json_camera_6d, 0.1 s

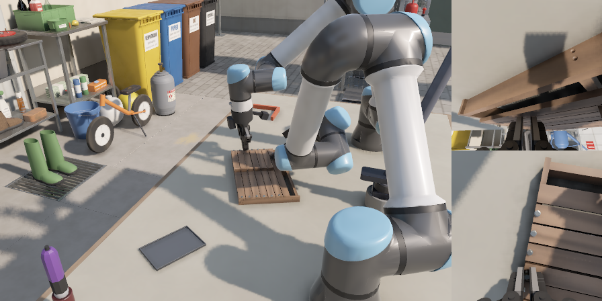R 71 -26 1409, 11 83 55, 25 51 -82, 6. L 180 13 1342, -57 40 72, -61 39 -70, 8. Camera 1454, -2 -88 -47
{"right": {"position": [0.071, -0.026, 1.409], "rotation": [0.962, -0.229, 0.151, 0.250, 0.508, -0.825], "gripper": 0.006}, "left": {"position": [0.180, 0.013, 1.342], "rotation": [0.554, 0.832, -0.019, -0.606, 0.387, -0.695], "gripper": 0.008}}

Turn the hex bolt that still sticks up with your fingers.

{"right": {"position": [0.072, -0.025, 1.409], "rotation": [0.962, -0.230, 0.150, 0.250, 0.507, -0.825], "gripper": 0.000}, "left": {"position": [0.180, 0.028, 1.348], "rotation": [0.566, 0.823, -0.046, -0.609, 0.380, -0.696], "gripper": 0.008}}
